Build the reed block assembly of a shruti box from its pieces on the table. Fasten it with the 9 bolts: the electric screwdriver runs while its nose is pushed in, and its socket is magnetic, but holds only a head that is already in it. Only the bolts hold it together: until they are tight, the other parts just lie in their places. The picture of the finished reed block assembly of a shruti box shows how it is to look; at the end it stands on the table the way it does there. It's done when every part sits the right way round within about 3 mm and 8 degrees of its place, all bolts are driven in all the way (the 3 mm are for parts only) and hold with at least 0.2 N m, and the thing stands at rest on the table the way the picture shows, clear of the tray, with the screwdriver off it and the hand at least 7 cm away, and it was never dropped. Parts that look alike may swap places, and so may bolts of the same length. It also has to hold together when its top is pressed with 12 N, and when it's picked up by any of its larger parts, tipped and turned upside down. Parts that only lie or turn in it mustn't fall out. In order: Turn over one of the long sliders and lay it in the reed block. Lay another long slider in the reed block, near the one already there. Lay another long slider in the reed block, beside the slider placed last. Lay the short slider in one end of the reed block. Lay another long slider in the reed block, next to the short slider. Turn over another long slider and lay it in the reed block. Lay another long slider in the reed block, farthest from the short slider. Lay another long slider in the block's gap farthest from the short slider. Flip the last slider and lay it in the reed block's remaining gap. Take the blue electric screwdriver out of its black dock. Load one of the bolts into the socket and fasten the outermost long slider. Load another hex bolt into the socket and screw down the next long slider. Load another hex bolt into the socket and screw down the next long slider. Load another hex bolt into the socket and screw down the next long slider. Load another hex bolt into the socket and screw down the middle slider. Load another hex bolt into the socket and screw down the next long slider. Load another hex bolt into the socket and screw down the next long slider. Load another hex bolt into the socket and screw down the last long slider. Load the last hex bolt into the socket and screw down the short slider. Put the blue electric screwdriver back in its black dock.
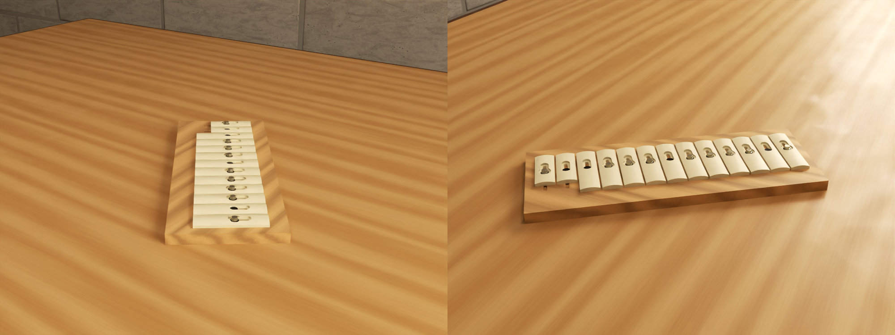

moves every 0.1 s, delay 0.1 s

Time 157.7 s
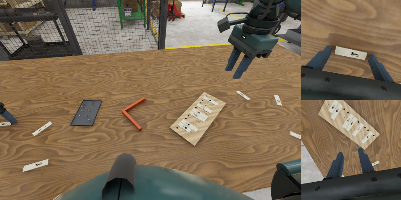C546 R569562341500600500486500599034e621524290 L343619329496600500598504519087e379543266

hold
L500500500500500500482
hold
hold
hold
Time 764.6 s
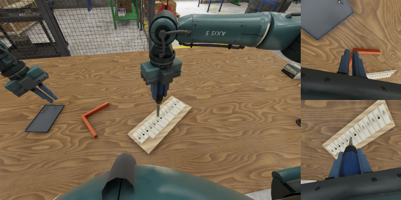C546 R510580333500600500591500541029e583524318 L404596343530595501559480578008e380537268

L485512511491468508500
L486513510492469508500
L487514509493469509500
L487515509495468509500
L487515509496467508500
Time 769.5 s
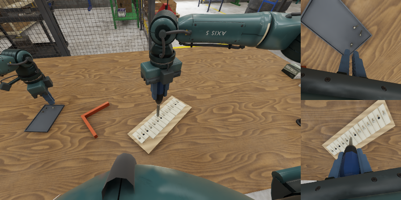C546 R510580333500600500591500541029e583524318 L389610353500600500451500587008e389540280

hold
hold
hold
hold
hold
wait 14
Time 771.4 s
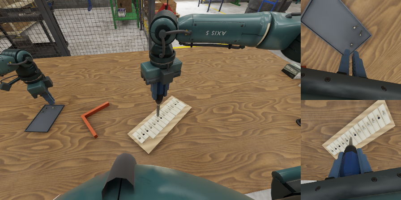C546 R510580333500600500591500541029e583524318 L389610353500600500451500587008e389540280

hold
hold
hold
hold
hold
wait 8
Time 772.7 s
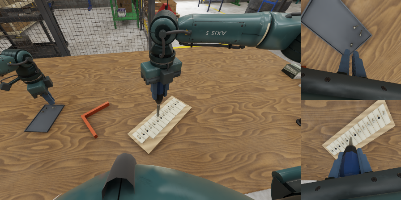C546 R510580333500600500591500541029e583524318 L389610353500600500451500587008e389540280

hold
hold
hold
hold
hold
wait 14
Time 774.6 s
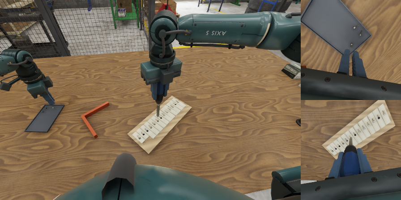C546 R510580333500600500591500541029e583524318 L389610353500600500451500587008e389540280

hold
hold
hold
hold
hold
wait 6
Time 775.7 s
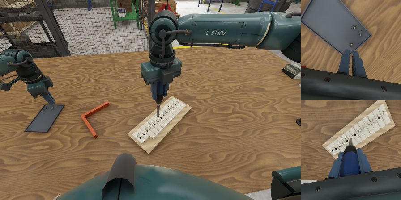C546 R510580333500600500591500541029e583524318 L389610353500600500451500587008e389540280

hold
hold
hold
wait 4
R501501499 L500502500500500500503
R501505498 L500506500500500500503
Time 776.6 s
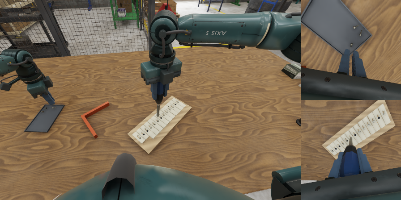C546 R510580333500600500591500541029e584524317 L389610353500600500451500587009e389540280

R501509497 L501510499500500500495
R501510497 L501512499
R501508498 L500512500
R501506500 L500510501
R500504501 L500507500
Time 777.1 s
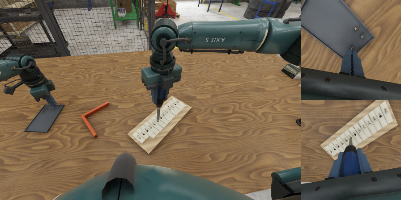C546 R510585332500600500591500541029e584526318 L390616353500600500451500587002e390543280

R499503502 L500504500
R498502501
R499501498
R501500497 L499500500
R502500500 L497500498
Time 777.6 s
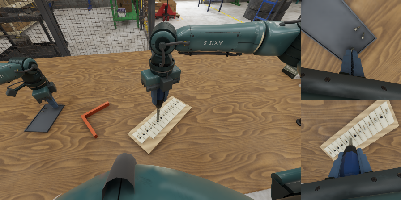C546 R510586332500600500591500541029e584527318 L390617353500600500451500587002e390543280

L495500497
R498500501 L494500497
L494500497
R501499498 L494500497
R502499499 L495500497
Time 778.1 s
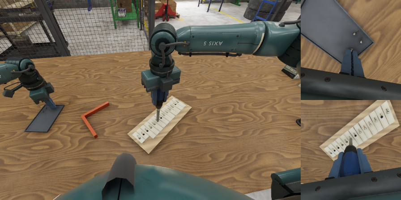C546 R510586332500600499591500541029e584527318 L387617352500600500451500587002e389543279

R500499502 L496500497
hold
R498500498
R499500497
R500500499 L501500501
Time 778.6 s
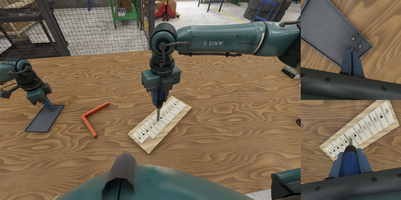C546 R510586332500600500591500541029e584527318 L386618351500600500451500587002e388543278

R501500501
hold
R500500501 L501500500500500500508
hold
L500500500
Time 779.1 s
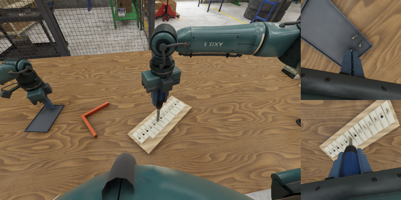C546 R510587332500600500591500541029e584527318 L386618351500600500451500587010e388543279

hold
L500501500
L500503500
L500503500
L500502499
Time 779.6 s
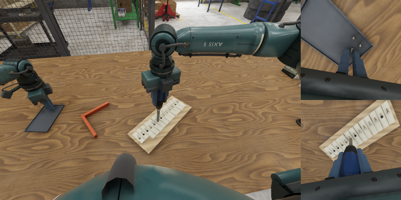C546 R510587332500600500591500541029e584527318 L386618351500600500451500587010e389544279

L500502499
hold
hold
L500500500500500500490
hold
hold
